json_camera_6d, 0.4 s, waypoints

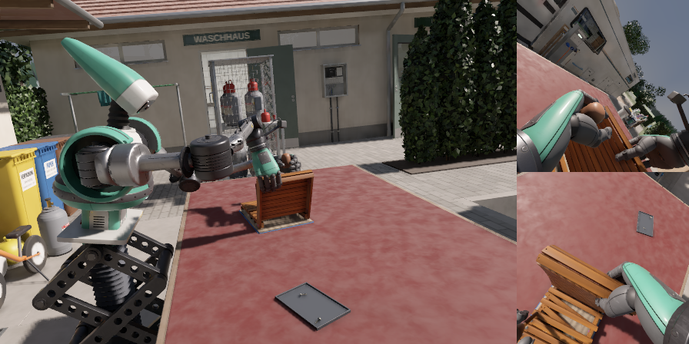R 55 47 1193, 16 74 65, 34 58 -74, 0, tips 14 37 124, 21 52 120, 5 49 126, -12 49 120, -28 63 109. L 104 -27 1289, -10 24 -97, -99 8 12, 17, tips 15 -31 125, 21 -63 126, 4 -62 125, -13 -63 121, -27 -68 109. Base. Camera 481, -9 -97 -22
{"right": {"position": [0.055, 0.047, 1.193], "rotation": [0.926, -0.341, 0.161, 0.341, 0.575, -0.744], "gripper": 0.000, "thumb": [0.014, 0.037, 0.124], "index": [0.021, 0.052, 0.120], "middle": [0.005, 0.049, 0.126], "ring": [-0.012, 0.049, 0.120], "little": [-0.028, 0.063, 0.109]}, "left": {"position": [0.104, -0.027, 1.289], "rotation": [-0.110, -0.968, -0.226, -0.989, 0.084, 0.121], "gripper": 0.017, "thumb": [0.015, -0.031, 0.125], "index": [0.021, -0.063, 0.126], "middle": [0.004, -0.062, 0.125], "ring": [-0.013, -0.063, 0.121], "little": [-0.027, -0.068, 0.109]}, "base": [0.000, 0.000, 0.000]}

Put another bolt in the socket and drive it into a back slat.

{"right": {"position": [0.057, 0.046, 1.193], "rotation": [0.929, -0.339, 0.147, 0.325, 0.561, -0.761], "gripper": 0.000, "thumb": [0.022, 0.081, 0.098], "index": [0.020, 0.045, 0.118], "middle": [0.005, 0.035, 0.118], "ring": [-0.012, 0.047, 0.119], "little": [-0.028, 0.060, 0.108]}, "left": {"position": [0.102, -0.024, 1.281], "rotation": [-0.091, -0.971, -0.221, -0.991, 0.067, 0.113], "gripper": 0.016, "thumb": [0.015, -0.032, 0.124], "index": [0.021, -0.062, 0.125], "middle": [0.004, -0.063, 0.125], "ring": [-0.013, -0.063, 0.121], "little": [-0.028, -0.065, 0.109]}, "base": [0.000, 0.000, 0.000]}
